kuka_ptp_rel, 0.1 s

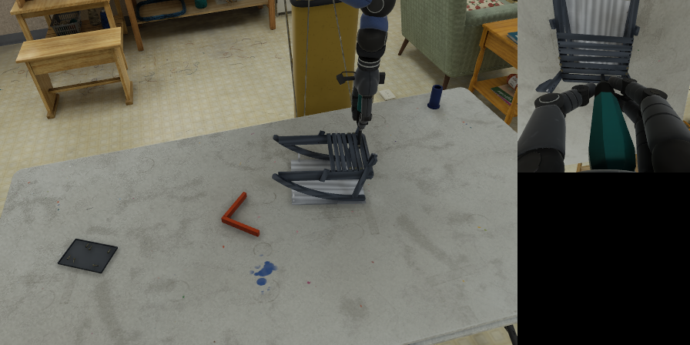R joints 98 31 -119 90 -67 8 -17, 821 -211 240, -4 -1 -100, -97 25 3, 17, tips 0 -23 176, 15 17 177, -15 18 177. Torso joints 879. Base. Camera 1865 -703 1038, -74 11 -66, 21 97 -7

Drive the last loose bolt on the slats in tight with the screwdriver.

PTP_REL {A1 -0.13, A2 -0.07, A3 -0.02, A4 -0.13, A5 0.08, A6 -0.05, A7 -0.04}
GRIP(2.8)
